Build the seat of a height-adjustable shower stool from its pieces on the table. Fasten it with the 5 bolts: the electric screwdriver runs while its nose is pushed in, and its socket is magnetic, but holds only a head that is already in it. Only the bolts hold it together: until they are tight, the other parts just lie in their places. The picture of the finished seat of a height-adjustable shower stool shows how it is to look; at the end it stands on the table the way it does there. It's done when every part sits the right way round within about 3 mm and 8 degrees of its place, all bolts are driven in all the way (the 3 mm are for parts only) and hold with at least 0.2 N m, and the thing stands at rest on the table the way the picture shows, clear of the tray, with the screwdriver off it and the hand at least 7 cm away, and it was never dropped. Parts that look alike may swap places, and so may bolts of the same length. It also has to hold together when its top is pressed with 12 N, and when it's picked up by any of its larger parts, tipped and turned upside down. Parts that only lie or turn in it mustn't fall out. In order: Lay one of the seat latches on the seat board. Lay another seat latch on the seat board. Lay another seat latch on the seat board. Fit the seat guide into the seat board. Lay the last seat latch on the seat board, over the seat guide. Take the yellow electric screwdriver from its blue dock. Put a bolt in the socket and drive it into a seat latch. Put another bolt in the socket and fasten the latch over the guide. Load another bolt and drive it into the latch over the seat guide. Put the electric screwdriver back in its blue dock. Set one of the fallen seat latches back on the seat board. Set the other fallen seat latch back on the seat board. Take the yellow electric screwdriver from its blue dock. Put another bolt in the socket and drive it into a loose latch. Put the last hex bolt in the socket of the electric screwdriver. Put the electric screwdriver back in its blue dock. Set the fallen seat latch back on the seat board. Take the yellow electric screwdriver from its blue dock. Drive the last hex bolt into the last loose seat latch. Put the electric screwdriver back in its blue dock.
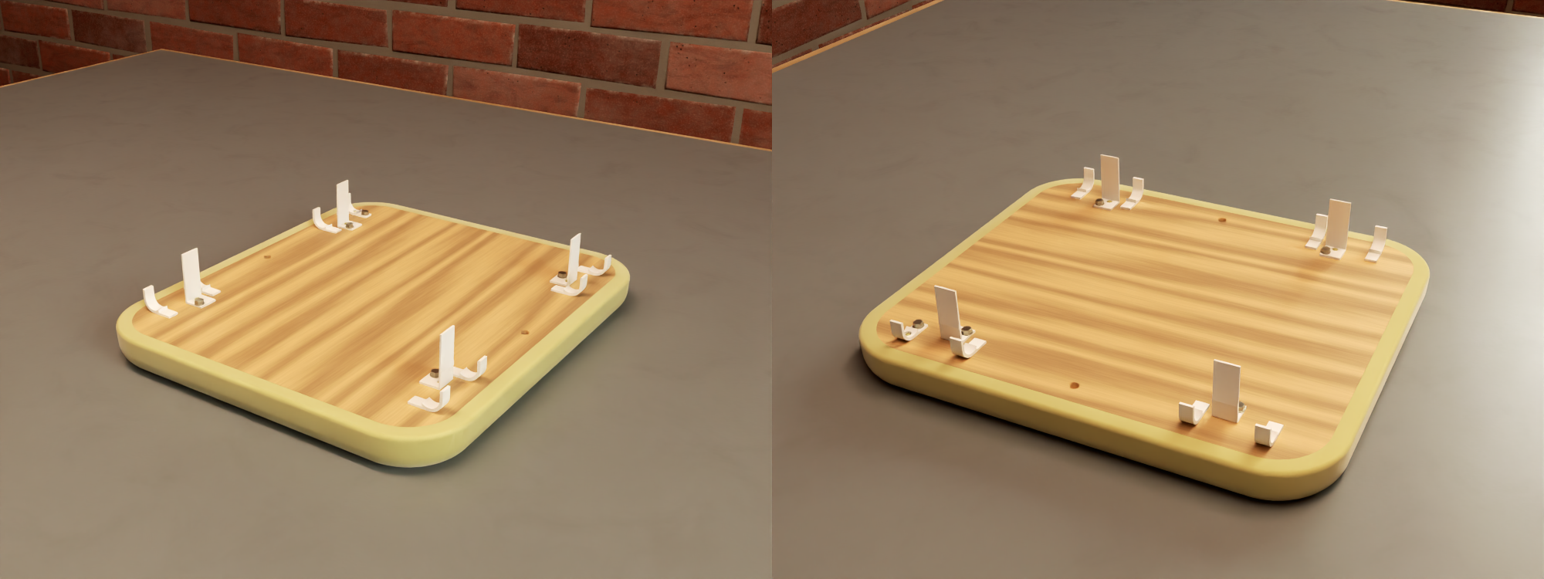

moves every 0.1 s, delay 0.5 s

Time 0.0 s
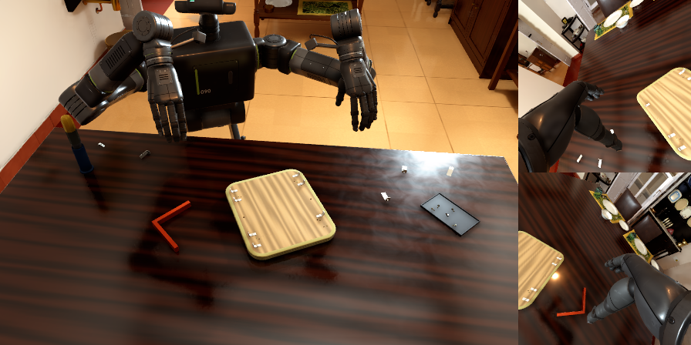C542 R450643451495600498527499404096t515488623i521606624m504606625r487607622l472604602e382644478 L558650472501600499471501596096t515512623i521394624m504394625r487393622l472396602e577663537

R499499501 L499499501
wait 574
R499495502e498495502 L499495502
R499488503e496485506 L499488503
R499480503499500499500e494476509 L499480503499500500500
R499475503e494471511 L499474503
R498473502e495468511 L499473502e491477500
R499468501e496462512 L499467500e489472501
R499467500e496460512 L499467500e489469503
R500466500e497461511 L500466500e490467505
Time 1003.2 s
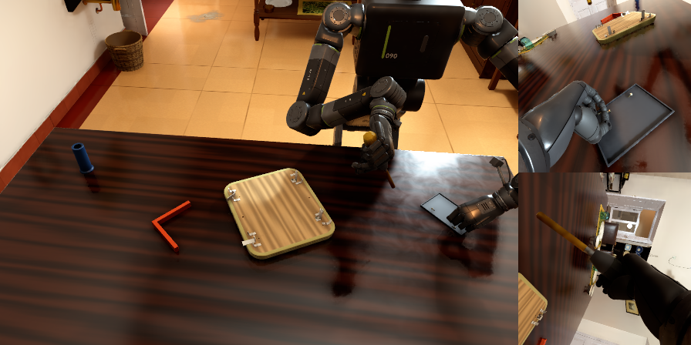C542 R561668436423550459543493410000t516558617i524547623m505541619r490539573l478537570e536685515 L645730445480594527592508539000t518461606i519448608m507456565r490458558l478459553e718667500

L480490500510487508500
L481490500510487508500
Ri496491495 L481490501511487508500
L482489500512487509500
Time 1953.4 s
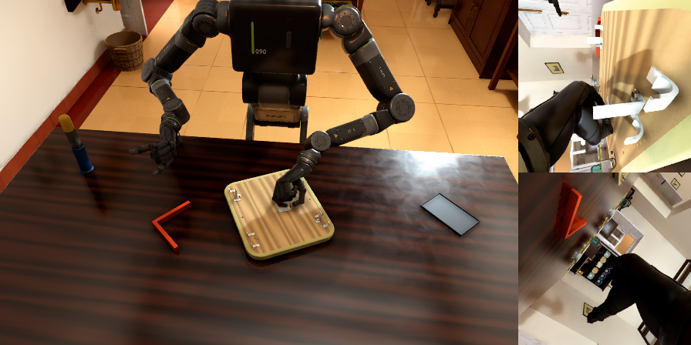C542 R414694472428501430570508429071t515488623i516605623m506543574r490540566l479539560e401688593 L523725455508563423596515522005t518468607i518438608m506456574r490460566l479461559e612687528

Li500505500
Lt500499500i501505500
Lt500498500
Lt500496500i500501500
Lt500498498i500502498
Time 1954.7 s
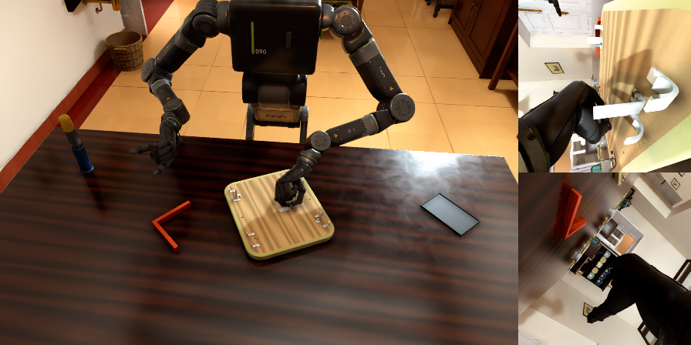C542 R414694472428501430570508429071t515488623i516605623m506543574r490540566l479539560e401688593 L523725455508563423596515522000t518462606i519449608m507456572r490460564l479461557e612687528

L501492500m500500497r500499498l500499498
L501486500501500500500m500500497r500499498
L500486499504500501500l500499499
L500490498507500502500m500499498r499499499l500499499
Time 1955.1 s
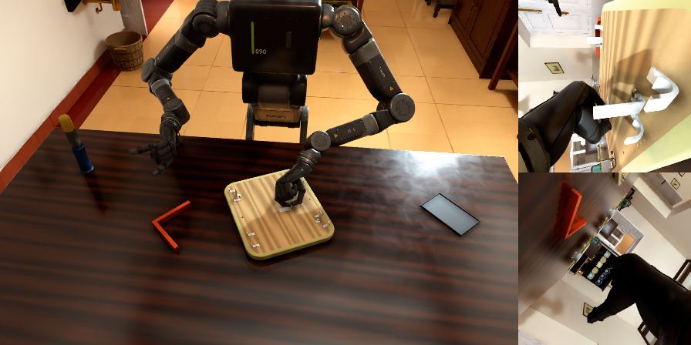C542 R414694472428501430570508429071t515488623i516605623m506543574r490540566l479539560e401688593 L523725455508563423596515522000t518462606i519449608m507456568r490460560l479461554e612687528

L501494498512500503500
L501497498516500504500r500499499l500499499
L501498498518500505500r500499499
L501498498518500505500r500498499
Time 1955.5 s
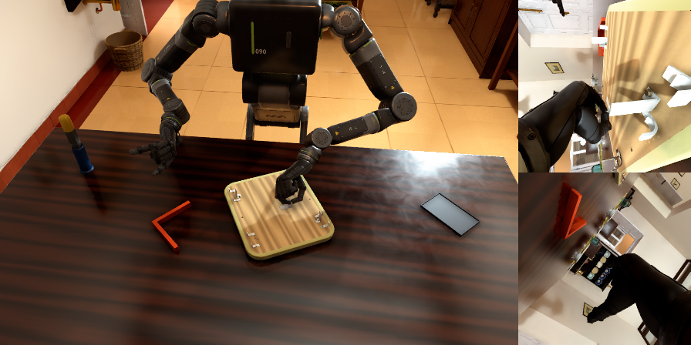C542 R414694472428501430570508429071t515488623i516605623m506543574r490540566l479539560e401688593 L523722455508564424596515522000t518462606i519449608m507456564r490459557l479460552e613685527

L501498498518499505500
L501498498518499505500e501478482
L500499498518500505500
L501499497518500505500
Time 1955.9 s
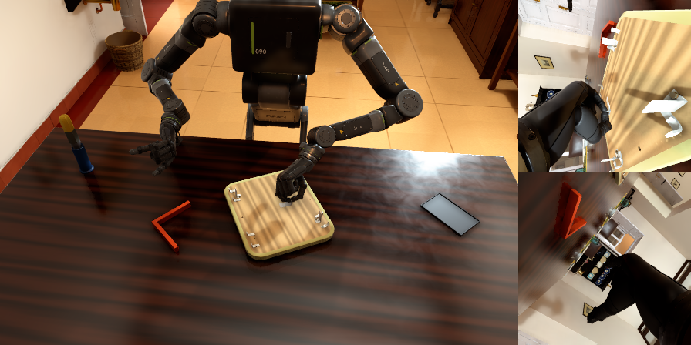C542 R414694472428501430570508429071t515488623i516605623m506543574r490540566l479539560e401688593 L523720455505577437596515525000t518462606i519449608m507455563r490458556l478458551e615679522

L500500498518500505500
L500499498518500505500
L500500498518500505500i501506496
L501501498519499505500
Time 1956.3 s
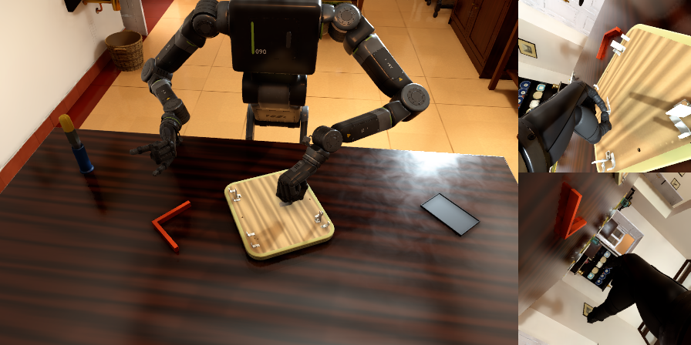C542 R414694471428501430570508429071t515488623i516605623m506543574r490540566l479539560e401688593 L523720455499591459594514530000t518461606i519449608m507455563r490457556l478458550e616671514

L501502498519499504500
L500502498518500505500
L500502499517500505500
L501503499518499505500
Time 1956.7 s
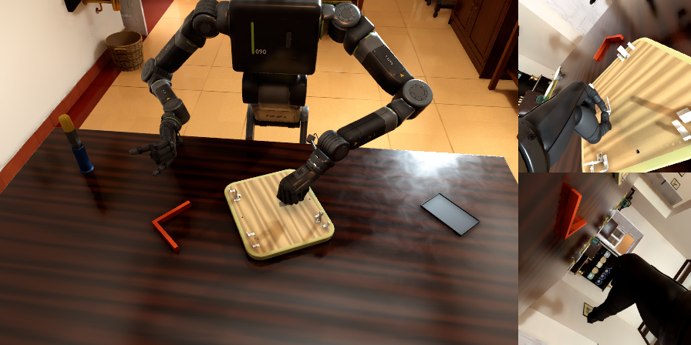C542 R414694471428501430570508429071t515488623i516605623m506543574r490540566l479539560e401688593 L523721455492598484593513533000t518461606i519449608m507455563r490457556l478458550e614665509

L501504498518500505500
L500504498518500505500
L500504499518500504500
L501504499517499504500
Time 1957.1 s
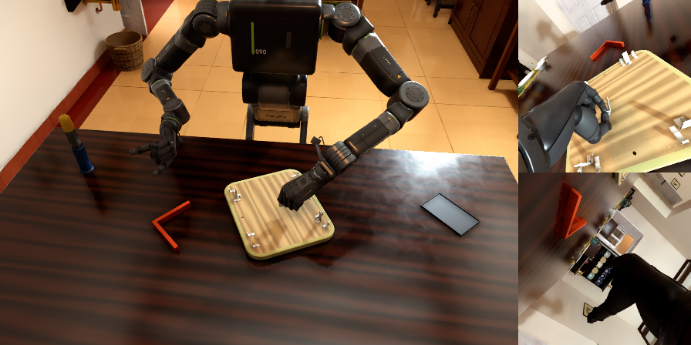C542 R414694471428501430570508429071t515488623i516605623m506543574r490540566l479539560e401688593 L523722454486598510593510537000t518461606i519449608m507455563r490457556l478458550e610664506

L501504499516499504500
L500504499514500504500
L500505500509500502500
L500505500504500501500
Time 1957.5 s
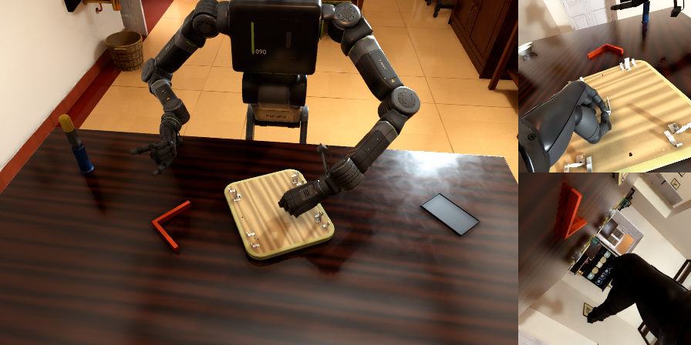C542 R414694471428501430570508429071t515488623i516605623m506543574r490540566l479539560e401688593 L523723454479591535592506539000t518461606i519449608m507455563r490457556l478458550e604668504

L500503500
hold
hold
hold
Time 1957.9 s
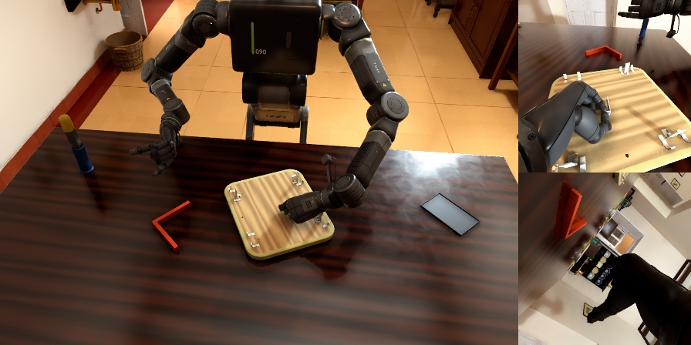C542 R414694471428501430570508429071t515488623i516605623m506543574r490540566l479539560e401688593 L523725455474580554591503541000t518461606i519449608m507455563r490457556l478458550e595670501

hold
hold
L501500501
L501501501
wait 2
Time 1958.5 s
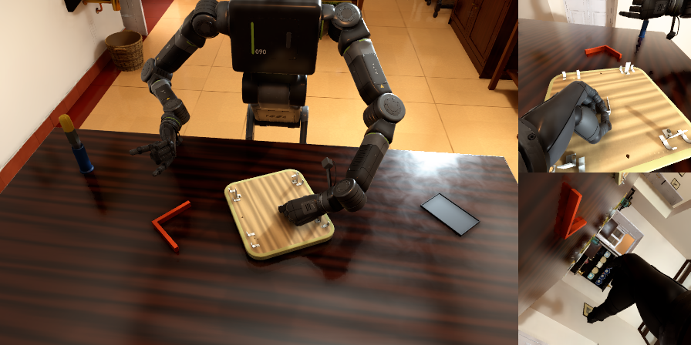C542 R413694471428501430570508429071t515488623i516605623m506543574r490540566l479539560e401688593 L523727455473579556591502541000t518461606i519449608m507455563r490457556l478458550e593671500

hold
hold
hold
hold
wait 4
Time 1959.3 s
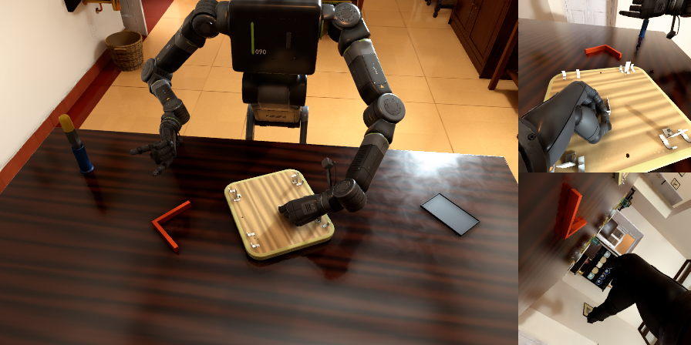C542 R413694471428501430570508429071t515488623i516605623m506543574r490540566l479539560e401688593 L523727455473579556591502541000t518461606i519449608m507455563r490457556l478458550e593671501

L501500500
hold
hold
L500499501
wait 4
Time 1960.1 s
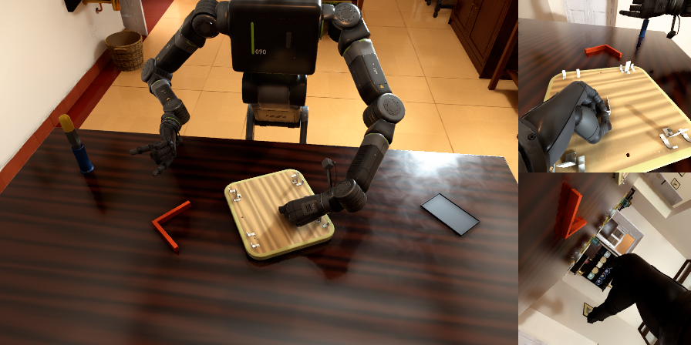C542 R413694471428501430570508429071t515488623i516605623m506543574r490540566l479539560e401688593 L523727455473579556591502541000t518461606i519449608m507455563r490457556l478458550e593671501

hold
L500500500
hold
hold
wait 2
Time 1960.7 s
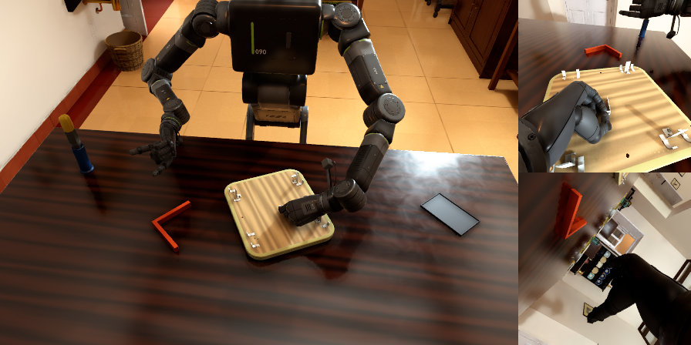C542 R413694471428501430570508429071t515488623i516605623m506543574r490540566l479539560e401688593 L523727455473579556591502541000t518461606i519449608m507455563r490457556l478458550e593671501

hold
hold
hold
hold
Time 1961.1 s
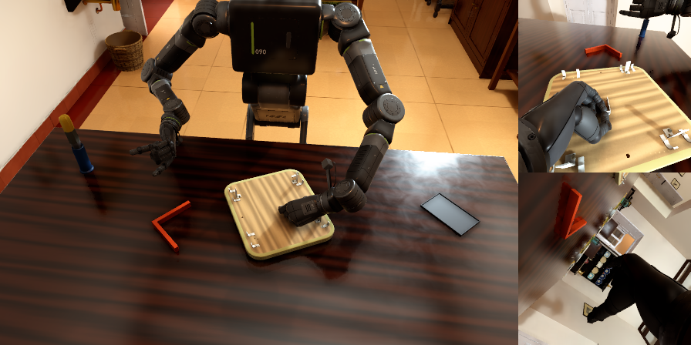C542 R413694471428501430570508429071t515488623i516605623m506543574r490540566l479539560e401688593 L523727455473579556591502541000t518461606i519449608m507455563r490457556l478458550e593671501

hold
L501500501
hold
L501500500
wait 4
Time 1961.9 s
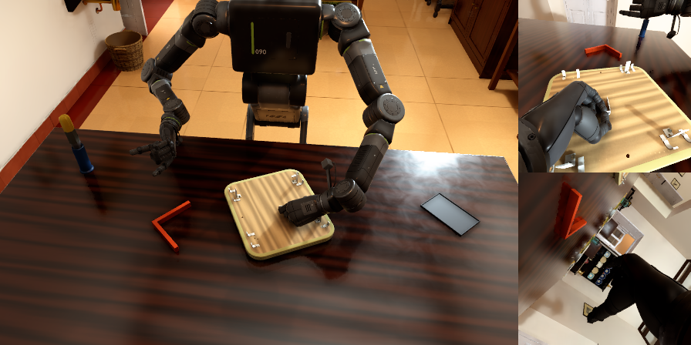C542 R413694471428501430570508429071t515488623i516605623m506543574r490540566l479539560e401688593 L523727455473579556591502541000t518461606i519449608m507455563r490457556l478458550e593671501

hold
hold
hold
L501500501
hold
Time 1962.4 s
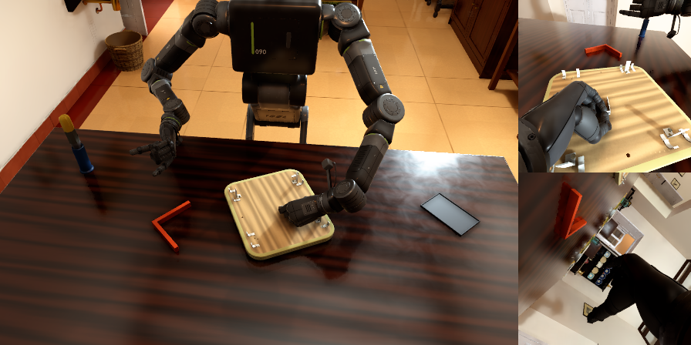C542 R413694471428501430570508429071t515488623i516605623m506543574r490540566l479539560e401688593 L523728455473579556591502541000t518461606i519449608m507455563r490457556l478458550e593671501

Lt501495498
hold
hold
hold
hold
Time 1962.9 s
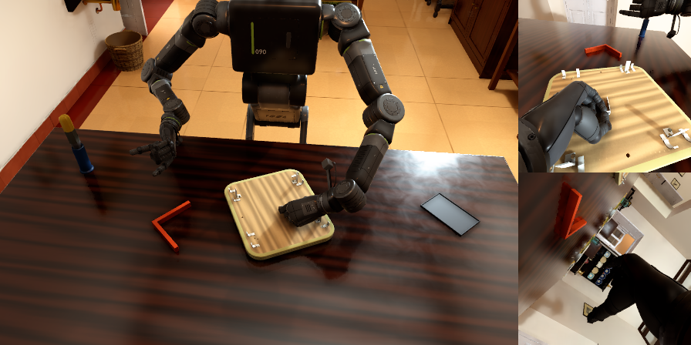C542 R413694471428501430570508429071t515488623i516605623m506543574r490540566l479539560e401688593 L523728455473579555591502541000t518461606i519449608m507455563r490457556l478458550e593671501

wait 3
Lt501497499i501503498
Lt500501500i500500501
Li500499500
Lt500502500i500498500
Lt500502500i499497500
Lt500504500i499496500
Lt500506500i499491500m500501505r500501502l500500503
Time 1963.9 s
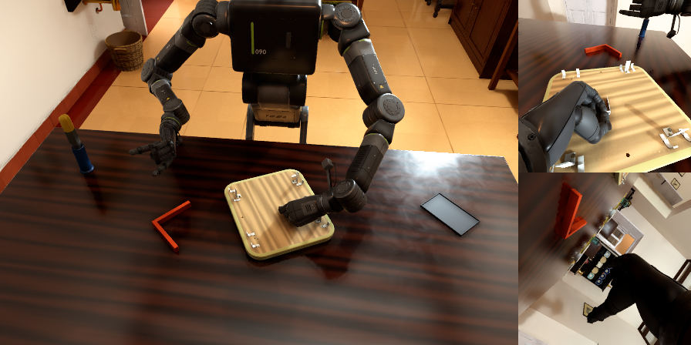C542 R413694471428501430570508429071t515488623i516605623m506543574r490540566l479539560e401688593 L523728455473579555591502541000t518462606i520449607m507455563r490457556l478458550e593671501

Lt500504500m500501506r500502506l500502504
Lt500501500m500500506r500502504l501502508
Lm499500506r500502506l500502505
L502496498m499501505r500501505l500501506
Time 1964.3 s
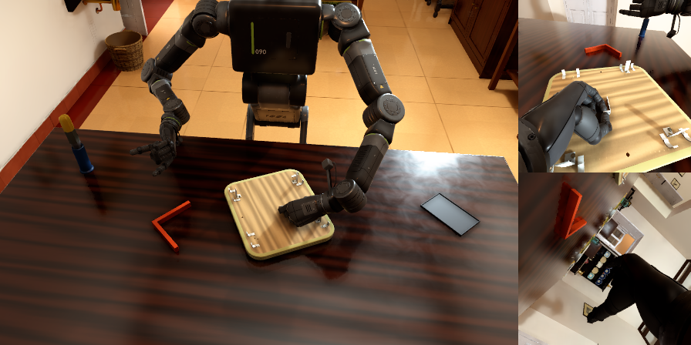C542 R413694471428501430570508429071t515488623i516605623m506543574r490540566l479539560e401688593 L523728455473579555591502541000t518464606i519447608m507455563r490457556l478458550e593672501

L503489495m500501504l500500506
L504484493m500500502r500500502
L504484493l500500499
L503489496l500500498
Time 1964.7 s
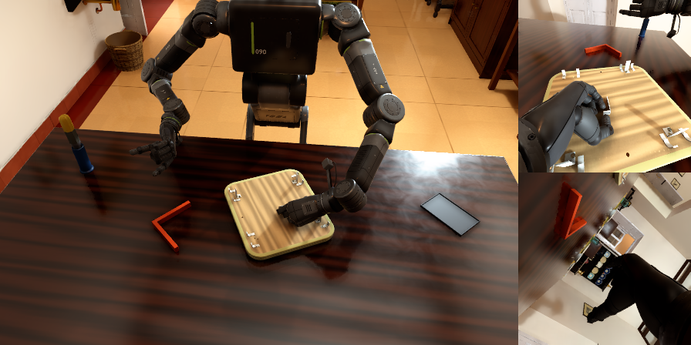C542 R414694471428501430570508429071t515488623i516605623m506543574r490540566l479539560e401688593 L523728455473579555591502541006t518468606i518438608m507456568r490459560l479460555e593671501

hold
Ll500500499
L500499500
hold
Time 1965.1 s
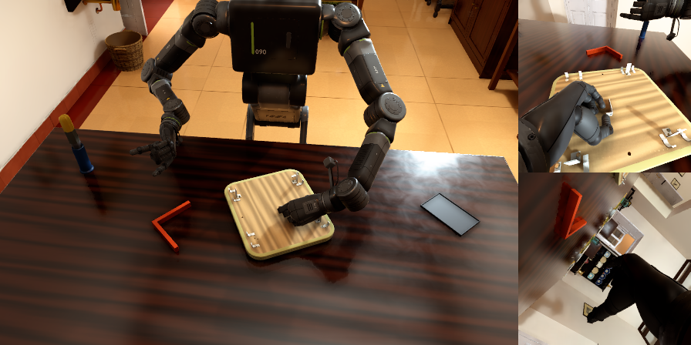C542 R413694471428501430570508429071t515488623i516605623m506543574r490540566l479539560e401688593 L524724453473579555591502541005t518468606i518438608m506457574r490460566l479461562e593670500

hold
L501499500
hold
hold
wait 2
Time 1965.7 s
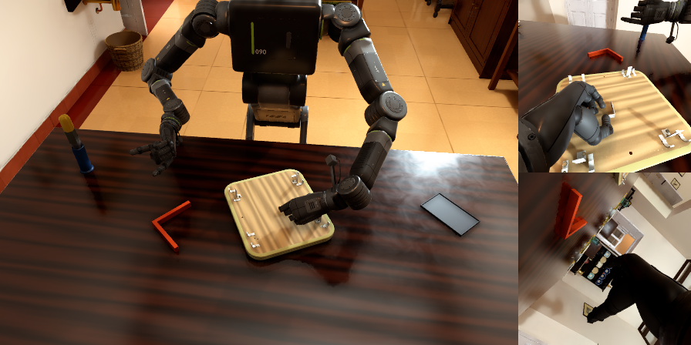C542 R413694471428501430570508429071t515488623i516605623m506543574r490540566l479539560e401688593 L524722452473579556591502541005t518468606i518438608m506456574r490460566l478461560e593669499

hold
hold
hold
hold
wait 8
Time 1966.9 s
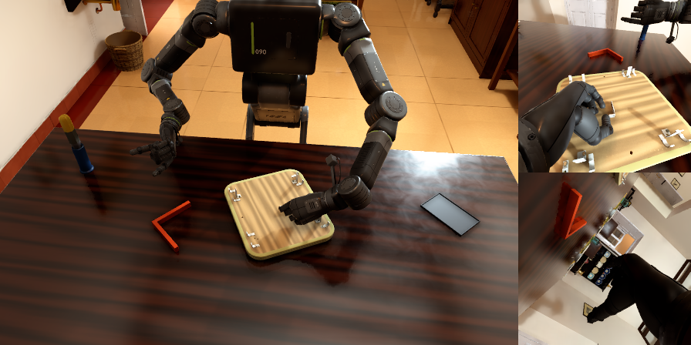C542 R413694471428501430570508429071t515488623i516605623m506543574r490540566l479539560e401688593 L525722452473579556591502541005t518468606i518438608m506456574r490460566l478461560e593669499

hold
hold
hold
hold
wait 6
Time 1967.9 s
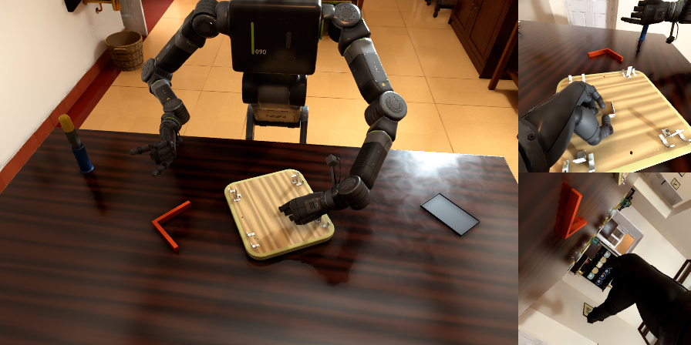C542 R413694471428501430570508429071t515488623i516605623m506543574r490540566l479539560e401688593 L525722452473579556591502541005t518468606i518438608m506456574r490460566l478461560e593669499

hold
hold
hold
hold
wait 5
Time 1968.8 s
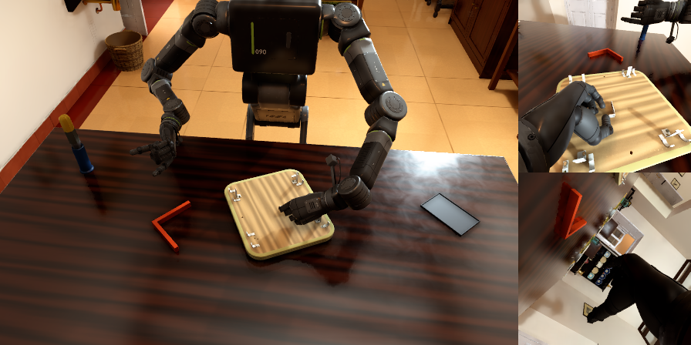C542 R413694471428501430570508429071t515488623i516605623m506543574r490540566l479539560e401688593 L525722452473579556591502541005t518468606i518438608m506456574r490460566l478461560e593669499

L500499501500499499500
L501499501499494498500e514496503
L502499502497489496500
L503498503496486494500
L502498505496484493500
L502498505496483493500
L501499504495483493500
